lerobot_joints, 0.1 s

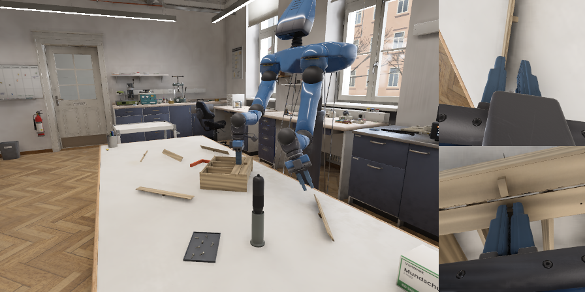R joints -42 50 44 0 -95 77, 537 205 103, -1 0 -100, 57 82 -1, 7. L joints 37 21 89 -29 -95 7, 432 614 95, -13 51 -85, 73 -53 -43, 18. Torso joints 637. Base. Camera 1129 1381 501, -37 -90 -23, -92 38 -2
{"right_j1.pos": -42.5, "right_j2.pos": 50.3, "right_j3.pos": 44.3, "right_j4.pos": 0.5, "right_j5.pos": -94.7, "right_j6.pos": 77.5, "right_grip.pos": 7, "left_j1.pos": 37.0, "left_j2.pos": 20.7, "left_j3.pos": 88.6, "left_j4.pos": -29.1, "left_j5.pos": -94.7, "left_j6.pos": 6.6, "left_grip.pos": 19, "t1.pos": 637.1, "forward.pos": 0.0, "left.pos": 0.0, "turn_left.pos": 0.0}

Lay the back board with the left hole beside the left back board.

{"right_j1.pos": -42.6, "right_j2.pos": 50.3, "right_j3.pos": 43.9, "right_j4.pos": 0.5, "right_j5.pos": -94.4, "right_j6.pos": 77.4, "right_grip.pos": 0, "left_j1.pos": 37.0, "left_j2.pos": 20.8, "left_j3.pos": 88.4, "left_j4.pos": -29.1, "left_j5.pos": -94.7, "left_j6.pos": 6.6, "left_grip.pos": 19, "t1.pos": 636.7, "forward.pos": 0.0, "left.pos": 0.0, "turn_left.pos": 0.0}
